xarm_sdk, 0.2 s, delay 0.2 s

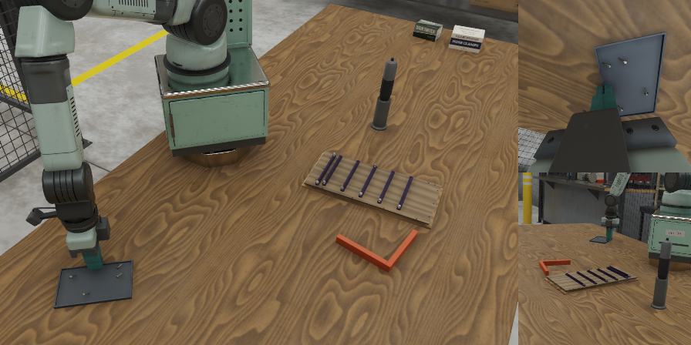R 360 -318 15, 0 0 -100, 100 -8 0, 3. Camera 1068 -148 809, -74 19 -65, 24 97 1
arm.set_servo_cartesian([360.3, -317.7, 15.0, -179.8, 0.1, 85.3])
arm.set_gripper_position(27)

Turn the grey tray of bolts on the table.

arm.set_servo_cartesian([361.5, -309.1, 15.1, -179.7, 0.2, 74.3])
arm.set_gripper_position(2)
